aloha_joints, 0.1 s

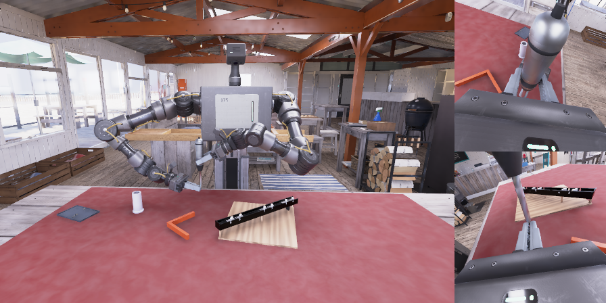R joints 43 72 -119 126 25 17 -149, 281 -201 91, 34 91 -23, 94 -35 0, 3. L joints 51 3 -70 123 -56 -32 -100, 286 -191 223, -8 -88 -47, -100 9 1, 35. Torso joints 735. Base. Camera 1359 -188 527, -96 11 -24, 11 99 0
[0.896, 0.056, -1.215, 2.155, -0.977, -0.563, -1.749, 0.32, 0.751, 1.250, -2.083, 2.192, 0.438, 0.296, -2.606, 0.02, 0.735, 0.000, 0.000, 0.000]

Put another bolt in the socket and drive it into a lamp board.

[0.896, 0.056, -1.215, 2.156, -0.977, -0.564, -1.750, 0.00, 0.692, 1.206, -2.068, 2.110, 0.533, 0.442, -2.584, 0.05, 0.735, 0.000, 0.000, 0.000]
